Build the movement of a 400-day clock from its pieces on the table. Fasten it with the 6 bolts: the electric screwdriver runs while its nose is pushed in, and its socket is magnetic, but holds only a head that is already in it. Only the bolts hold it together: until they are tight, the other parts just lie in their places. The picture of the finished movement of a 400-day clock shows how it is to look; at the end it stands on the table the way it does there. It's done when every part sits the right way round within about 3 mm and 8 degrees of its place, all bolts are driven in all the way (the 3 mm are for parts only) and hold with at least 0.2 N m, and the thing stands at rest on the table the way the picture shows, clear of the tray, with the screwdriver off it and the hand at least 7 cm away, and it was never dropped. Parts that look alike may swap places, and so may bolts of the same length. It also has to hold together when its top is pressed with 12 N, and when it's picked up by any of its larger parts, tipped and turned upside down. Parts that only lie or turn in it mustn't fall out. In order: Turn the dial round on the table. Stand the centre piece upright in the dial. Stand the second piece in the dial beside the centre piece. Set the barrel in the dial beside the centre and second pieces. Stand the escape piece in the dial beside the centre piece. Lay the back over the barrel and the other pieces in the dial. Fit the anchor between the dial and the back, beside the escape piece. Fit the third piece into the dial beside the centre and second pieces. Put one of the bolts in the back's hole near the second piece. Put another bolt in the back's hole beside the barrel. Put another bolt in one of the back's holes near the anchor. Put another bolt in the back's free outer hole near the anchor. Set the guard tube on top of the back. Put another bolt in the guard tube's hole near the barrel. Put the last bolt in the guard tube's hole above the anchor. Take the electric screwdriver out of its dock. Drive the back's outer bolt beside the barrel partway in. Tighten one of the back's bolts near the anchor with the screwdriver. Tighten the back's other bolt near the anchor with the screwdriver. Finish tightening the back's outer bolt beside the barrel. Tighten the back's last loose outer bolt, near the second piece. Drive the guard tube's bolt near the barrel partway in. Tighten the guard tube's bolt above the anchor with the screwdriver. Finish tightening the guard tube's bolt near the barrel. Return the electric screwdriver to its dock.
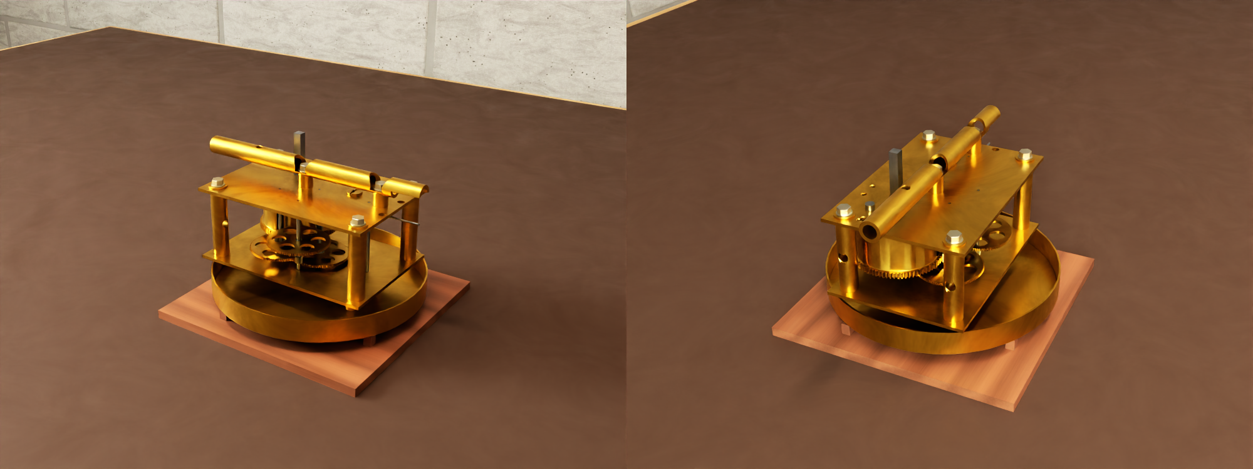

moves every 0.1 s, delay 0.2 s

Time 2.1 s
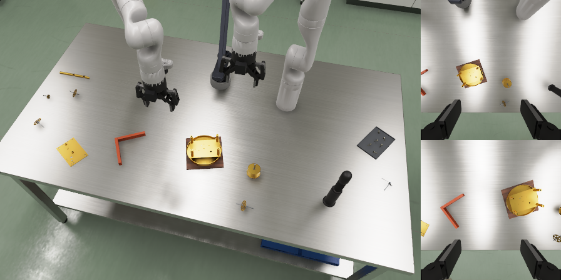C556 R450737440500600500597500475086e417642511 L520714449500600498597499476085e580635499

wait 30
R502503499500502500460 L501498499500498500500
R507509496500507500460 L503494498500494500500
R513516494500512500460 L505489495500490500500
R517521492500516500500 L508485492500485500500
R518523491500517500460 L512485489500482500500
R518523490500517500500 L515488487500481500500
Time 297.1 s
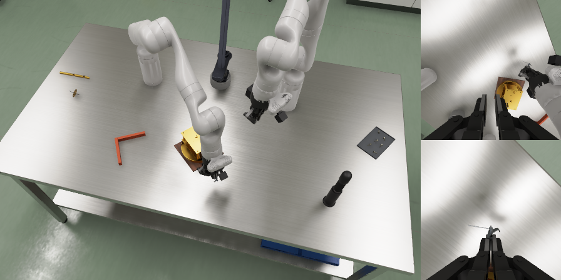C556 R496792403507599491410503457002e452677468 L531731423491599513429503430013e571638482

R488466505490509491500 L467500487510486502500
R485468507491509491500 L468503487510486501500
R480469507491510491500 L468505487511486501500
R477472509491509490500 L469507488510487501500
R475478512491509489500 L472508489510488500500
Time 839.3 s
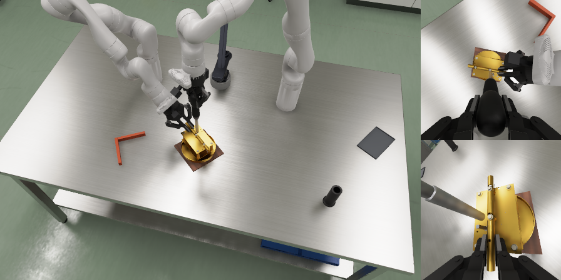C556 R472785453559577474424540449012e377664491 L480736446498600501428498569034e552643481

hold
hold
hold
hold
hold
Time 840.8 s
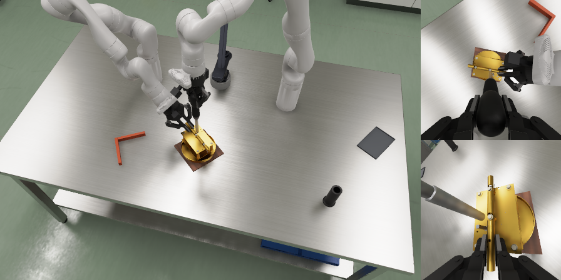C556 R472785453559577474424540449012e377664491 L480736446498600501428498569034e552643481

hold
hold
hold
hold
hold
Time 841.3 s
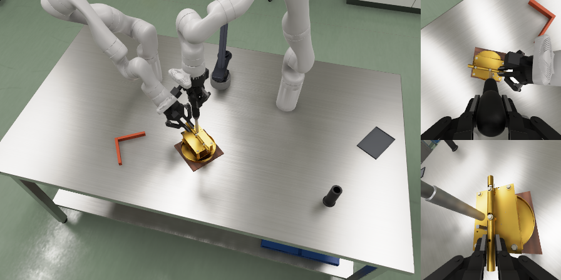C556 R472785453559577474424540449012e377664491 L480736446498600501428498569034e552643481

hold
hold
hold
hold
hold
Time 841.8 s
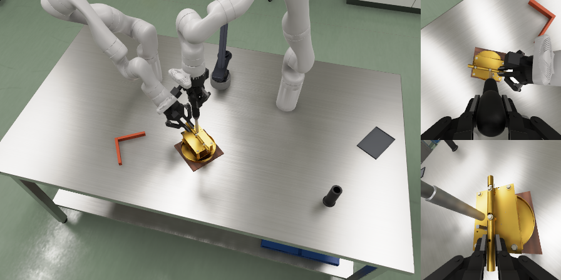C556 R472785453559577474424540449012e377664491 L480736446498600501428498569034e552643481

hold
hold
hold
hold
hold
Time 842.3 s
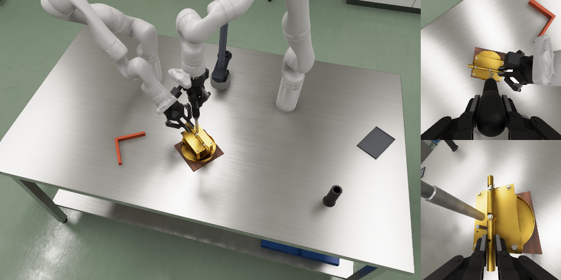C556 R472785453559577474424540449012e377664491 L480736446498600501428498569034e552643481

hold
hold
hold
hold
hold
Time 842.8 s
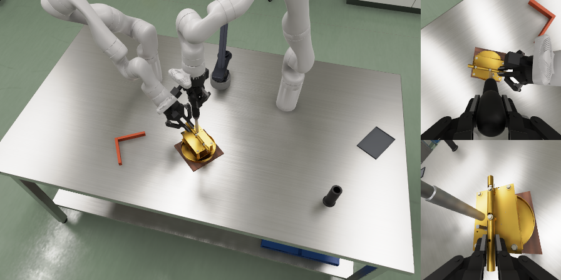C556 R472785453559577474424540449012e377664491 L480736446498600501428498569034e552643481

hold
hold
hold
hold
hold
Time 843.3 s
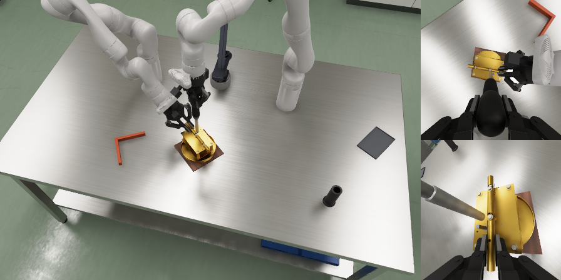C556 R472785453559577474424540449012e377664491 L480736446498600501428498569034e552643481

hold
hold
hold
hold
L499502498
L497506495
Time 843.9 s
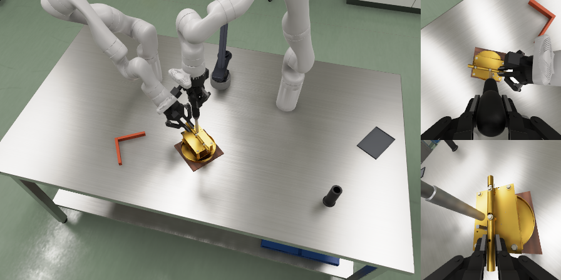C556 R472785453559577474424540449012e377664491 L480736446498600501428498569034e552643481

L496507494
hold
hold
hold
hold
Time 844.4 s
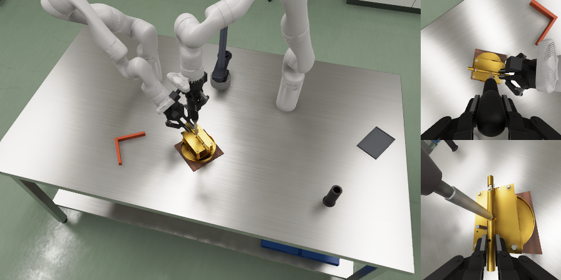C556 R472785453559577474424540449012e377664491 L479738444499600501428498569034e550644479

hold
L500502500
L501506500
L501508500
L500505500
L500506500
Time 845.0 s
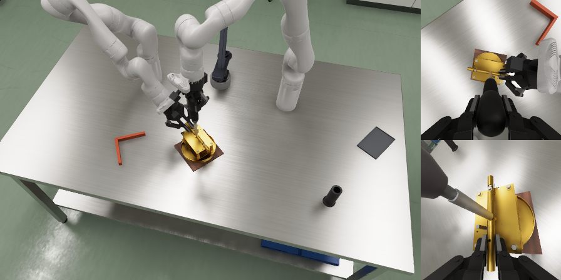C556 R472785453559577474424540449012e377664491 L479739445498600500428498569034e550644479

L500506500
L501507500
L502507500
L502507499
L501507498
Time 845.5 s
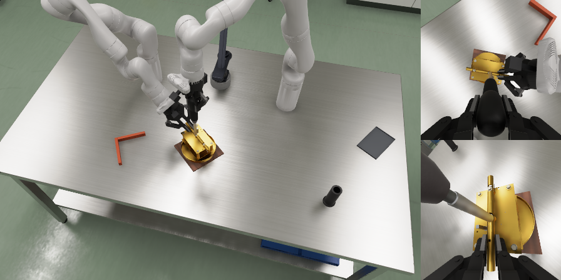C556 R472785453559577474424540449012e377664491 L479740445498600501428497570034e550644479

hold
hold
hold
hold
hold
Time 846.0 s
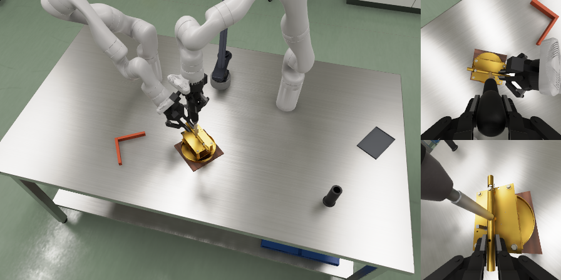C556 R472786453559577474424540449012e378663491 L479741445498600501428498569034e550644479

hold
hold
hold
hold
hold
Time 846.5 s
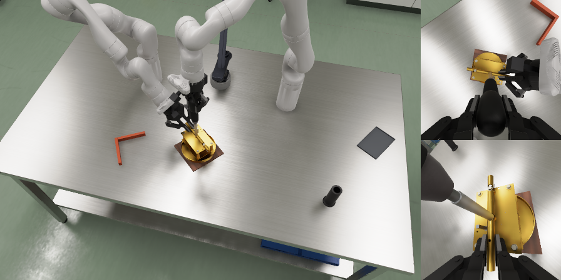C556 R472786453559577474424540449012e378663491 L479741445498600501428498569034e550644479

L501503500
L501501500
L501500500
L500500500
L500500500
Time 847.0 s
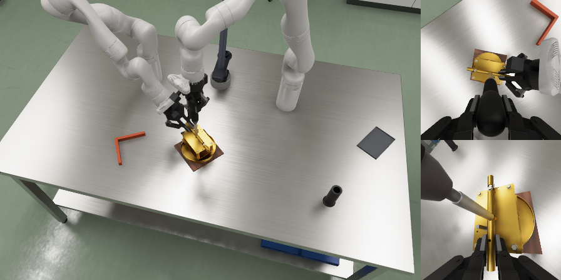C556 R472786453559577474424540449012e378663491 L479740445498600501428498569034e550644479

hold
hold
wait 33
L500499500
L501498500
L501496500
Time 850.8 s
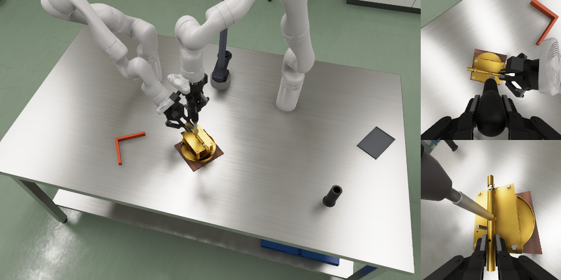C556 R472786453559577474424540449012e378663491 L479740445498600501428498569034e550644479

L500494500
L500492501
L500491501
L500490500
L500485499
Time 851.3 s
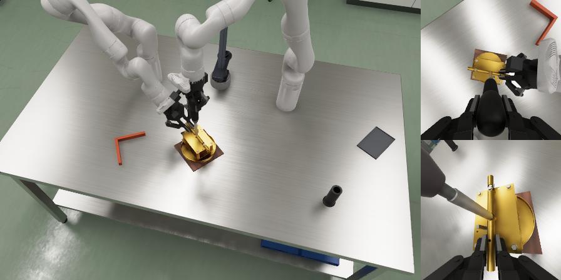C556 R472786453559577474424540449012e378663491 L479739445498600501428498569034e551643479

L502485497
L506489493
L511494487
L517498481500500501500
L519501479
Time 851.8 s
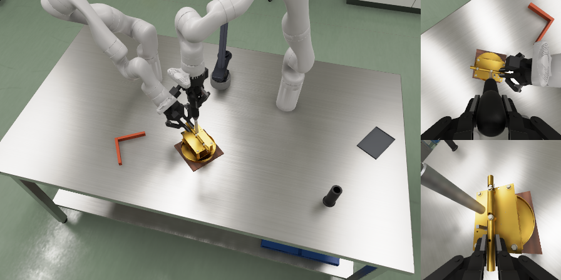C556 R472786453559577474424540449012e378663491 L480733444499600500428499570034e552643480

L517503482500499501500
L511504489
L505504494499500501500
L502504498
L500502499
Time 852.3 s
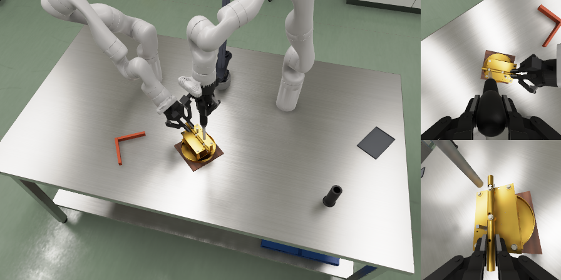C556 R472786453559577474424540449012e377664491 L488734435497600500428497569034e556642479

hold
L500500501
hold
hold
hold
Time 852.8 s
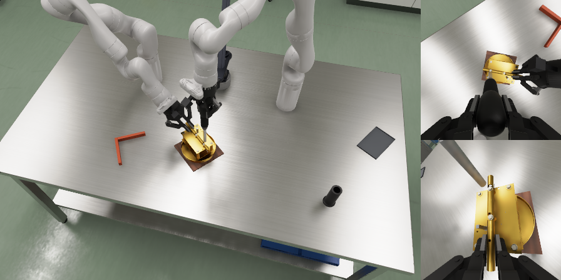C556 R472786453559577474424540449012e378664491 L489735434496600500428498569034e557642479

hold
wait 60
L500500500
L498504498
L496509496
L497508497
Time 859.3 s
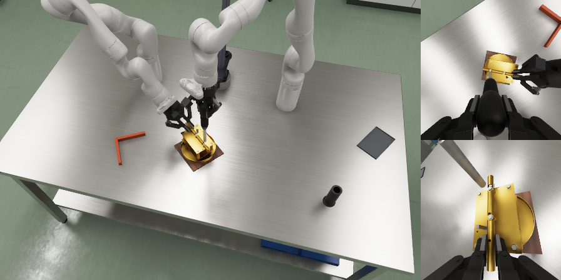C556 R472786453559577474424540449012e378664491 L489735434496600500428498569034e557642479

hold
hold
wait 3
L499501500
L499504500
L500507500
